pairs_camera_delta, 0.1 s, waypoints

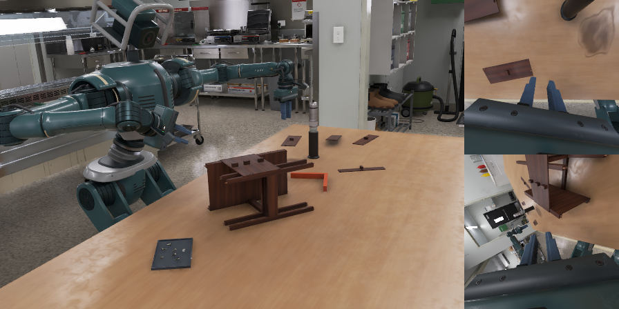R -133 -52 1329, 59 21 78, -34 94 0, 17. L 233 -166 2024, 5 96 29, -68 25 -69, 24. Base. Camera 595, -5 -95 -29

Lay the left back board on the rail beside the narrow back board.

R: position x=+0 y=+0 z=+0 rotation rx=+0.0 ry=+0.0 rz=-0.1 | L: position x=+17 y=+1 z=+52 rotation rx=-0.1 ry=-9.5 rz=-3.2 | base forward=+0 left=+0 turn_left=+0.0
